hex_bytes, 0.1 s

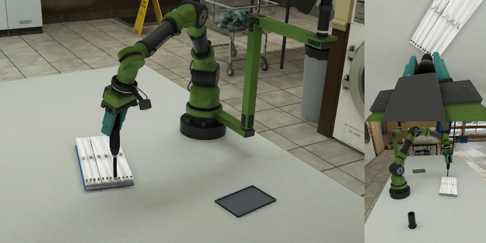R -178 592 1316, -27 95 14, 50 1 87, 37. Camera 1538, 1 40 92, 100 -3 0

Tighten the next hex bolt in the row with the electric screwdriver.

8087F3801800800800FFF
